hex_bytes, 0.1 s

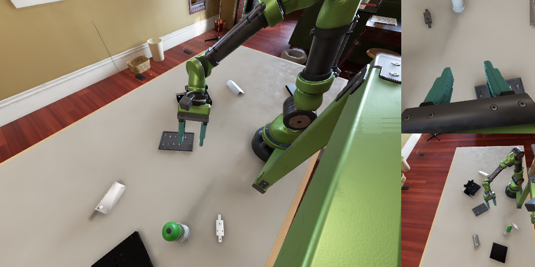R -30 394 261, -11 83 -55, -99 -6 11, 57. Camera 537, 0 81 59, 100 0 0

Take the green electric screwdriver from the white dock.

900805869801880828661
